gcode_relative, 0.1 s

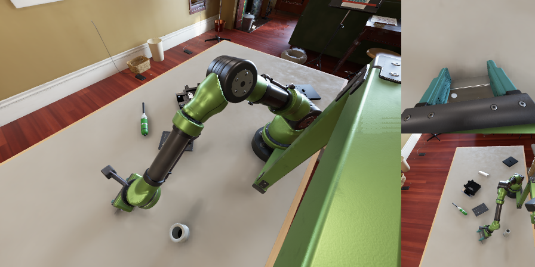R 313 517 24, 60 24 -76, 36 -93 -1, 66. Camera 28 444 537, 38 -45 -81, -76 -65 0

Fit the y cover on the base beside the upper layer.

G91 G1 X-5.8 Y-6.8 Z-0.5 A0.0 B0.0 C0.0 S66.4
